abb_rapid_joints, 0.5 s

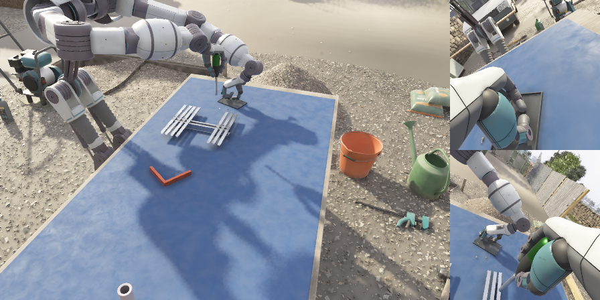R joints 121 43 -104 99 115 -35 -28, 744 -22 328, 9 18 -98, 32 93 20, 21, tips 21 36 153, 34 76 155, 9 77 154. L joints 91 32 -92 53 104 -102 -148, 721 313 7, -3 -1 -100, 98 19 -3, 0, tips 24 -44 134, 27 -73 135, 9 -55 93. Torso joints 490. Base. Camera 1231 -1426 968, -24 77 -59, 95 31 2
T_ROB_R: MoveAbsJ [120.6,43.2,-103.9,99.0,114.7,-35.2,-27.6], vmax, fine, tool0;
T_ROB_R: g_MoveTo 20.9;
T_ROB_R: Set_thumb [21.3,35.6,153.0];
T_ROB_R: Set_index [33.8,76.5,154.8];
T_ROB_R: Set_middle [8.7,77.2,154.2];
T_ROB_L: MoveAbsJ [91.0,32.4,-92.0,52.9,104.2,-102.3,-148.4], vmax, fine, tool0;
T_ROB_L: g_MoveTo 0.0;
T_ROB_L: Set_thumb [24.0,-44.1,133.6];
T_ROB_L: Set_index [27.0,-72.6,135.3];
T_ROB_L: Set_middle [8.6,-54.6,93.1];
Set_torso [490.1];
Set_base [0.0,0.0,0.0];

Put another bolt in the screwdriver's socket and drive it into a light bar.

T_ROB_R: MoveAbsJ [120.6,43.2,-103.9,99.1,114.8,-35.3,-27.6], vmax, fine, tool0;
T_ROB_R: g_MoveTo 5.6;
T_ROB_R: Set_thumb [25.0,63.6,144.0];
T_ROB_R: Set_index [31.0,61.4,149.7];
T_ROB_R: Set_middle [8.8,66.1,149.2];
T_ROB_L: MoveAbsJ [90.6,32.1,-92.0,52.5,103.9,-102.0,-148.7], vmax, fine, tool0;
T_ROB_L: Set_thumb [24.6,-44.0,132.7];
T_ROB_L: Set_index [26.9,-72.6,135.3];
T_ROB_L: Set_middle [8.6,-54.6,93.3];
